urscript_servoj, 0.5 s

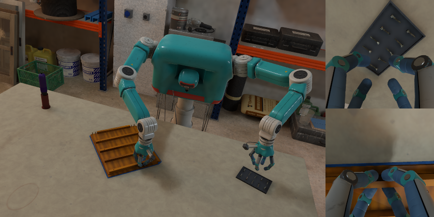R joints 82 22 -89 52 -87 72 -37, 573 -120 23, 1 -3 -100, -12 -99 3, 12, tips 0 -12 123, 13 0 123, 0 14 123, -14 0 123. L joints 87 73 -102 95 -86 65 -81, 490 409 96, 5 9 -99, -48 -87 -11, 38, tips 0 25 123, 26 0 123, 0 -26 123, -26 0 123. Torso joints 407. Base. Camera 1486 69 915, -84 -12 -53, -21 97 12
servoj([1.4342, 0.3863, -1.5609, 0.9042, -1.5186, 1.2563, -0.6491]) # right
rq_move(230) # right
set_thumb([0.000, -0.012, 0.123]) # right
set_index([0.013, 0.000, 0.123]) # right
set_middle([0.000, 0.014, 0.123]) # right
set_ring([-0.014, 0.000, 0.123]) # right
servoj([1.5182, 1.2782, -1.7733, 1.6496, -1.5078, 1.1306, -1.4121]) # left
rq_move(179) # left
set_thumb([0.000, 0.025, 0.123]) # left
set_index([0.026, 0.000, 0.123]) # left
set_middle([0.000, -0.026, 0.123]) # left
set_ring([-0.026, 0.000, 0.123]) # left
set_torso([0.407])
set_base([0.000, 0.000, 0.0000])

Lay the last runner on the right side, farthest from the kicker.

servoj([1.4340, 0.3859, -1.5612, 0.9034, -1.5191, 1.2559, -0.6488]) # right
rq_move(192) # right
set_thumb([0.000, -0.023, 0.123]) # right
set_index([0.024, 0.000, 0.123]) # right
set_middle([0.000, 0.024, 0.123]) # right
set_ring([-0.025, 0.000, 0.123]) # right
set_ring([-0.027, 0.000, 0.123]) # left
set_base([0.000, 0.000, 0.0002])
